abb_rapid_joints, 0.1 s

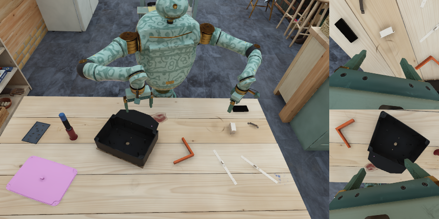R joints 98 56 -76 110 142 -130 102, 450 -271 309, 0 0 -100, 0 -100 0, 110. L joints 85 54 -78 102 121 -114 116, 489 287 205, -1 0 -100, 53 -85 0, 97. Torso joints 321. Base. Camera 1124 -375 1083, -61 22 -76, 29 96 4
T_ROB_R: MoveAbsJ [97.7,55.6,-75.6,110.2,142.3,-130.2,102.4], vmax, fine, tool0;
T_ROB_R: g_MoveTo 110.0;
T_ROB_L: MoveAbsJ [85.3,53.9,-78.5,101.6,121.0,-114.1,116.2], vmax, fine, tool0;
T_ROB_L: g_MoveTo 97.0;
Set_torso [321.5];
Set_base [0.0,0.0,0.0];

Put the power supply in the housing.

T_ROB_L: MoveAbsJ [80.2,52.0,-79.4,95.5,112.0,-106.0,123.1], vmax, fine, tool0;
T_ROB_L: g_MoveTo 94.0;
Set_base [0.0,0.1,0.0];
